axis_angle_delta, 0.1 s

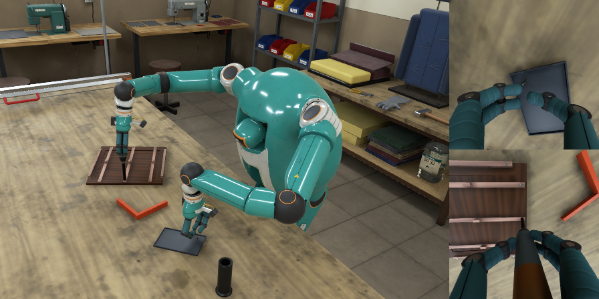R 511 -300 147, 10 1 -100, 44 90 5, 19, tips 0 -19 143, 12 16 145, -12 19 145. L 435 133 27, -8 -4 -100, 90 42 -9, 6, tips 0 12 129, 12 -11 130, -12 -11 131. Base. Camera 951 1044 890, -49 -73 -47, -84 54 5

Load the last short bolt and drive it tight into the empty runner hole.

right position: -0.1 0.1 -1.4; rotation: 0.35 0.92 0.18 0.4; gripper: 0.4; thumb: 0.0 2.7 -1.4; index: 0.0 -2.1 -0.9; middle: 0.0 -2.2 -0.9
left position: -0.1 0.1 -0.5; rotation: 0.18 0.97 0.18 0.1; gripper: 0.6; thumb: 0.0 0.0 0.0; index: 0.0 0.0 0.0; middle: 0.0 0.0 0.0
base: 0.0 0.0 0.0
